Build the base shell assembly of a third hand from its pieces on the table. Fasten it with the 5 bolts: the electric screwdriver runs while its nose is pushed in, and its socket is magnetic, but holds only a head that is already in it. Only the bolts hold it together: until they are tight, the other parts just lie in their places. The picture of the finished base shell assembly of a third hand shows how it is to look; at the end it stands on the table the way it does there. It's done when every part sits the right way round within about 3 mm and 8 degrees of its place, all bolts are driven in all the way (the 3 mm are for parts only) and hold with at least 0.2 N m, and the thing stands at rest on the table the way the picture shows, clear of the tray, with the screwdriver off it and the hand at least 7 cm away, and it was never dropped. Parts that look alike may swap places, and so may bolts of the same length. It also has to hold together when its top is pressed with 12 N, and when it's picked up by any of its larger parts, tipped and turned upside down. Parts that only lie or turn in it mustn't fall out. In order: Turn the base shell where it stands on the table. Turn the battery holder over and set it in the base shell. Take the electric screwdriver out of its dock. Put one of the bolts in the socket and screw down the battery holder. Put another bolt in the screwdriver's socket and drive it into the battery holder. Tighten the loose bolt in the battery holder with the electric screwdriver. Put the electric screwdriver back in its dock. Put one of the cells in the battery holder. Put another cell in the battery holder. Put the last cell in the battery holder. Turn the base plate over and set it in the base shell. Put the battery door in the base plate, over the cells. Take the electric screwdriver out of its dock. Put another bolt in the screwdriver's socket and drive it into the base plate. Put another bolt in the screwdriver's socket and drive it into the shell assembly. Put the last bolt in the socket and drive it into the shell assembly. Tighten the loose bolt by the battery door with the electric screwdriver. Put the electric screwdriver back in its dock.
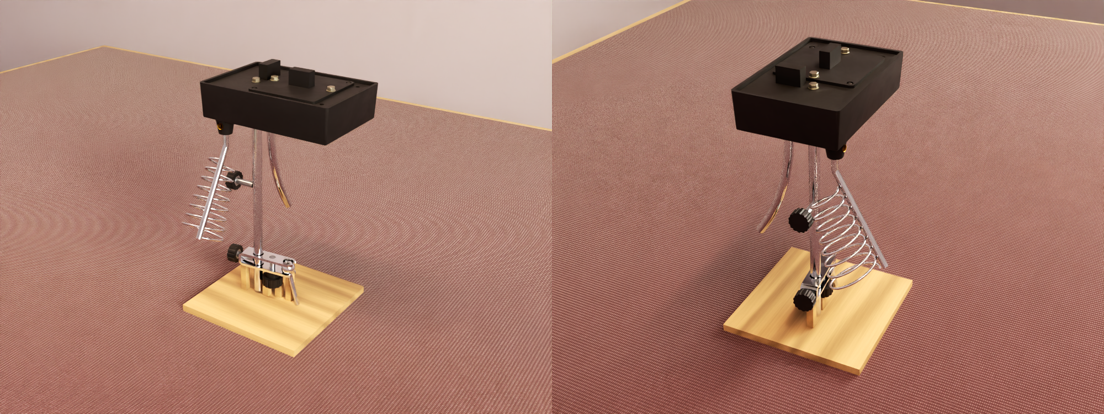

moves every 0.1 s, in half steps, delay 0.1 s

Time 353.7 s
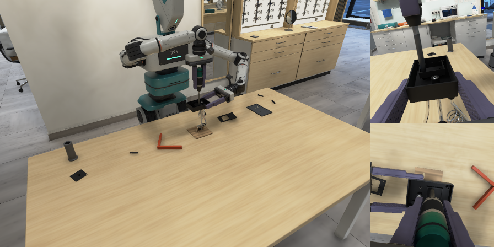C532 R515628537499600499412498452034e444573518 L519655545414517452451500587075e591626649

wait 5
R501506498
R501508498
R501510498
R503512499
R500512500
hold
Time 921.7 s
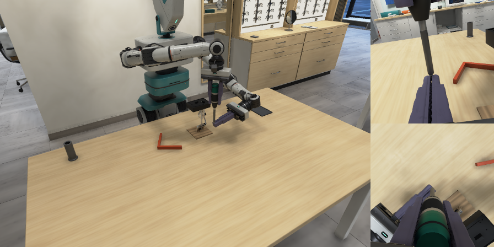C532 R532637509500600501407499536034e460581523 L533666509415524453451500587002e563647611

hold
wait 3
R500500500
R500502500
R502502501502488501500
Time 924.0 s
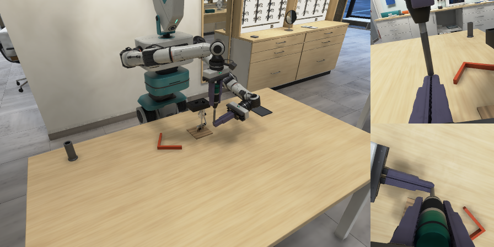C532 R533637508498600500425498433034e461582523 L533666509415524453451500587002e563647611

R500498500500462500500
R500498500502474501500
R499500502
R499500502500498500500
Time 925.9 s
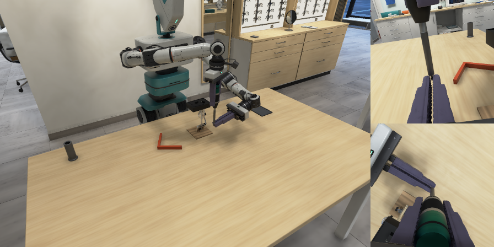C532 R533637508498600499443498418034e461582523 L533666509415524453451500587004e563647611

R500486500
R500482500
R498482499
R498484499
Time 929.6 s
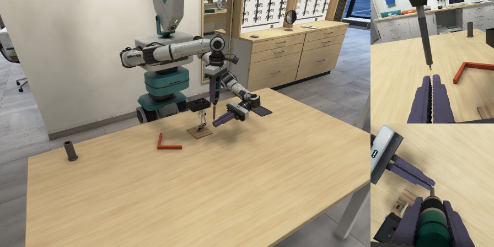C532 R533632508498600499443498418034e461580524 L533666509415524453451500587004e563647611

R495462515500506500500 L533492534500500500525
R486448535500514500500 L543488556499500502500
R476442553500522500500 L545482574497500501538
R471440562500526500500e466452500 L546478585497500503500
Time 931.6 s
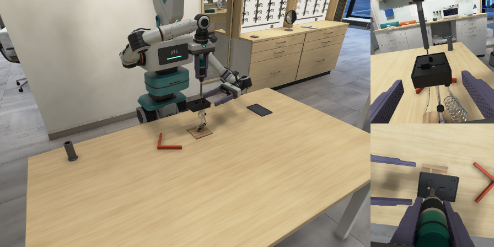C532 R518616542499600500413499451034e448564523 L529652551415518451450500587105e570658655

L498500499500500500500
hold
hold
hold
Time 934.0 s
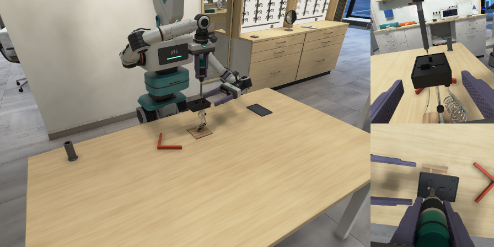C532 R518616542499600500413499451034e448564523 L529652551414517451451500587102e570658655

hold
hold
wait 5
L485502493
L471506484
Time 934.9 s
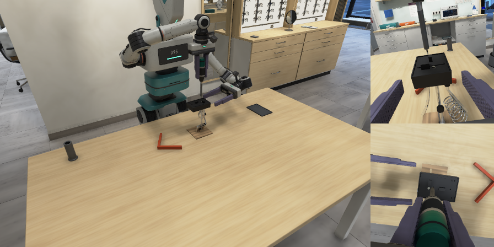C532 R518616542499600500413499451034e448564523 L529653551414518451451500587102e570658655

L465508480
L465508480
L468506483
L473504487
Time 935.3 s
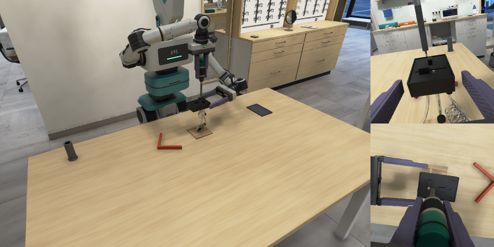C532 R518616542498600500413499451034e448564523 L521654547414517452451500587102e567660652

L484504491
hold
L500500500
hold
hold
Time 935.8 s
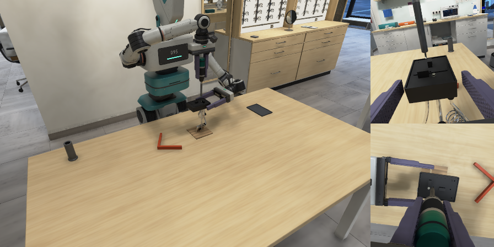C532 R518616542499600500413499451034e448564523 L518655545414517451451500587102e566661650

hold
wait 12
L500500500500500500486
hold
hold
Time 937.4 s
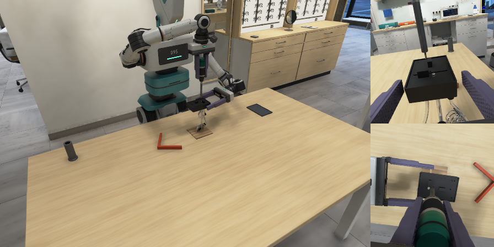C532 R518616542499600500413499451034e448564523 L518655545414517451451500587102e566661650

hold
hold
hold
L500500500500500500493
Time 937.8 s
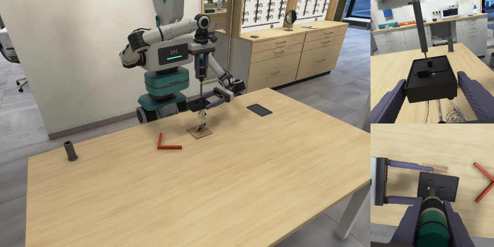C532 R518616542499600500413499451034e448564523 L518655545414517451451500587088e566661650

hold
L499500502500500500496
hold
hold
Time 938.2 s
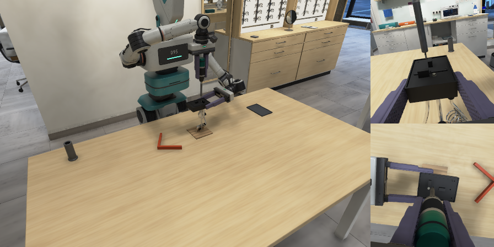C532 R518616542499600500413499451034e448564523 L518655545414517451451500587077e566661650

L499500502500500500496
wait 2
L500500500500500500490
L500500500500500500490
L500500500500500500490
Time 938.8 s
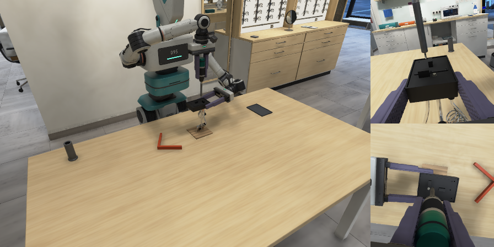C532 R518616542499600500413499451034e448564523 L518655545414517451451500587075e566661650

L500502500
L500504500
L499506502
hold
L499508502
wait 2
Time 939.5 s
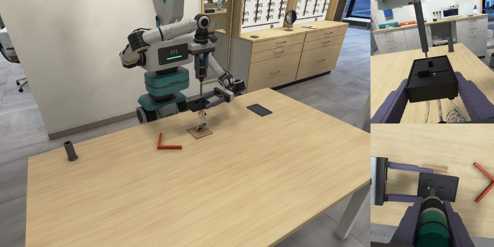C532 R518616542499600500413499451034e448564523 L519655545414517451450499587075e566661650

hold
hold
hold
hold
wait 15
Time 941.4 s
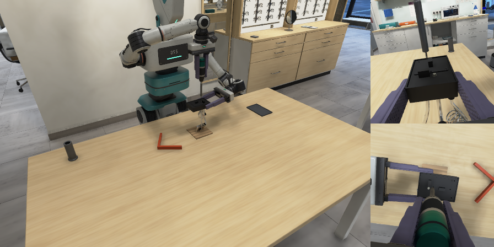C532 R518616542499600500413499451034e448564523 L519655545414517451450499587075e566661650

hold
hold
hold
hold
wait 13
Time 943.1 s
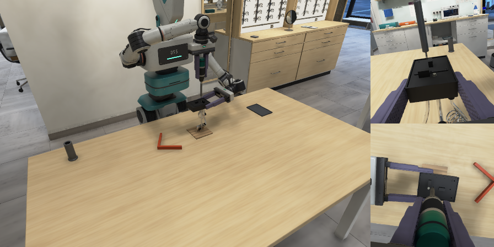C532 R518616542499600500413499451034e448564523 L519655545414517451450499587075e566661650

hold
hold
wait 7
R500504500
R496516501
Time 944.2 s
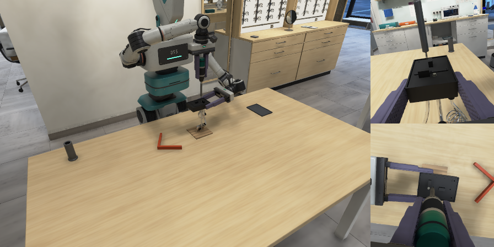C532 R518616542499600500413499451034e448564523 L519655545414517451450499587075e566661650

R494524500
R496522499
R498516499
R498508499
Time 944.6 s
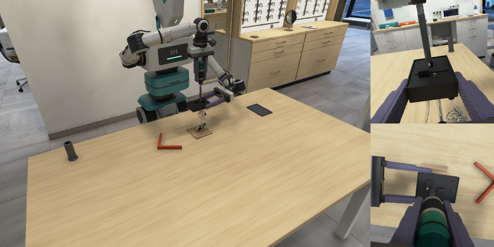C532 R517621542499600500413499451034e447566522 L519655545414517451450499587075e566661650

hold
hold
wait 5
R502500501
R500502500
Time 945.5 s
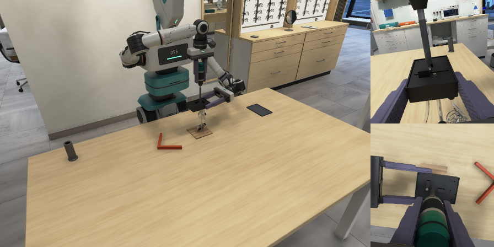C532 R517622542499600500413499451034e446567521 L519655545414517451450499587075e566661650

R500504500
R500504500
hold
hold
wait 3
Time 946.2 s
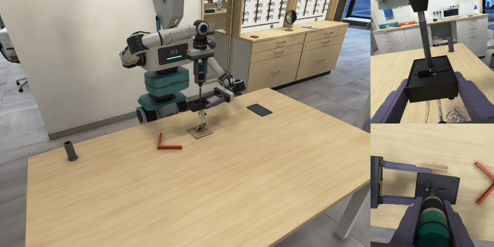C532 R517623542499600500413499451034e446567521 L519655545414517451450499587075e566661650

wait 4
R501500498
R501498498
hold
hold
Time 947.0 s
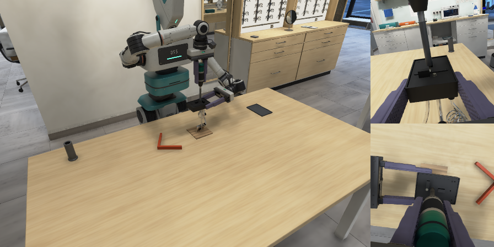C532 R517623542498600501413499451034e446567521 L519655545414517451450499587075e566661650

R501500503
hold
hold
R497500501
hold
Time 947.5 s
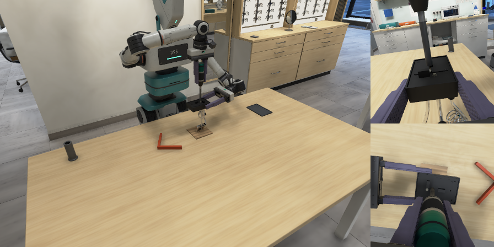C532 R517623542498600500413499451034e447567521 L519655545414517451450499587075e566661650

R498498499
R499498497
R501498496
hold
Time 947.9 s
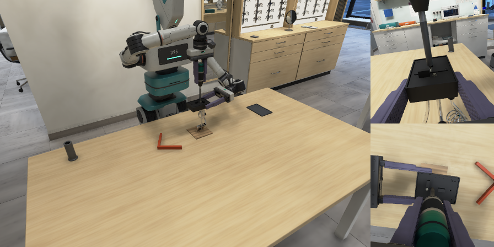C532 R516623542499600500413499451034e446567521 L519655545414517451450499587075e566661650

R503498499
R502498501
hold
R500500500
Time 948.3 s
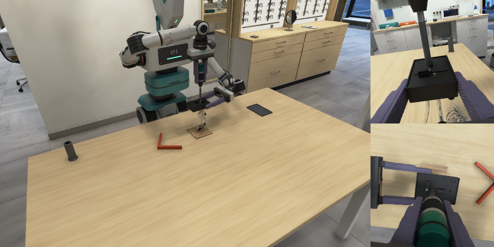C532 R517623542498600500413499451034e446567521 L519655545414517451450499587075e566661650

hold
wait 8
R499502502
hold
hold
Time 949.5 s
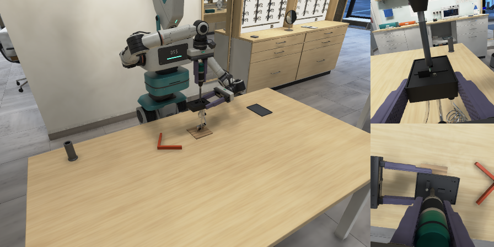C532 R517623542499600500413499451034e446567521 L519655545414517451450499587075e566661650

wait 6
R500498500
R499496502
R499498502
R498502499
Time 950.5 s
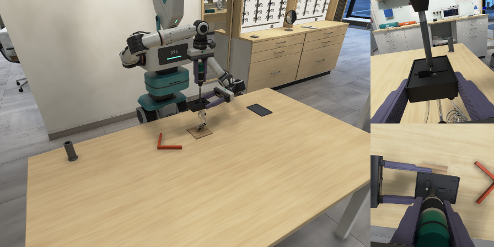C532 R516623543498600501413499451034e446567521 L519655545414517451450499587075e566661650

hold
R499502496
hold
R502502494
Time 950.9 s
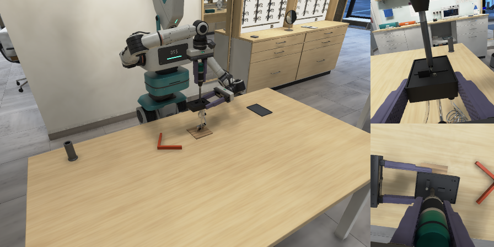C532 R516623542499600501413499451034e446567521 L519655545414517451450499587075e566661650

R505504497
hold
R505502504
hold
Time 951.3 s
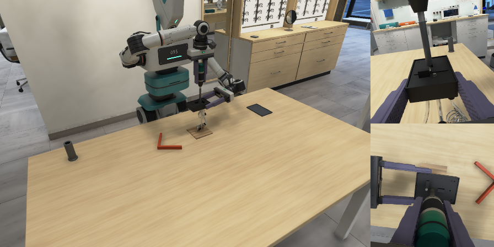C532 R517623542498600501413498452034e447567521 L519655545414517451450499587075e566661650

R501502503
R499500502
R500500500
hold
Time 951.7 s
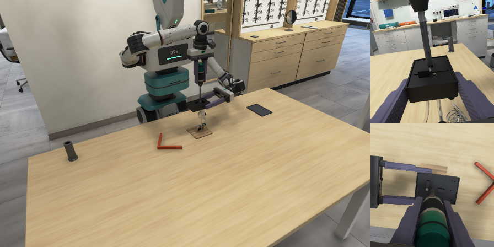C532 R517623542498600500413499451034e447567521 L519655545414517451450499587075e566661650

R501502498
hold
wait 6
R502504501
hold
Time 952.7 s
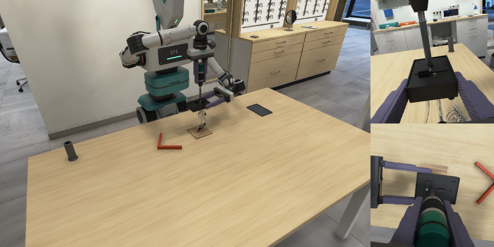C532 R517623542498600501413499451034e446567521 L519655545414517451450499587075e566661650

R502506501
hold
R502504501
hold
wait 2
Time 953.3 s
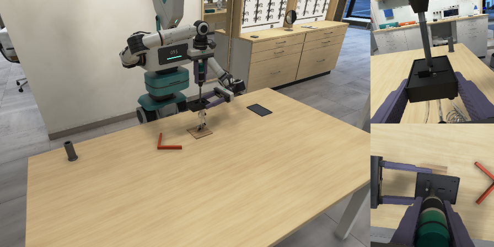C532 R517623542498600500413498451034e447567521 L519655545414517451450499587075e566661650

hold
hold
R502502501
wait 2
R501506503
R502508501
R500508500
R500508500
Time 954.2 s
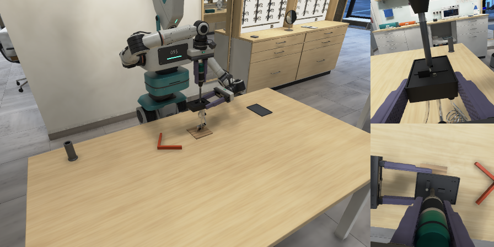C532 R517624542498600500413499451034e447568521 L519655545414517451450499587075e566661650

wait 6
R500502500
R500504500
R500506500
R500508500
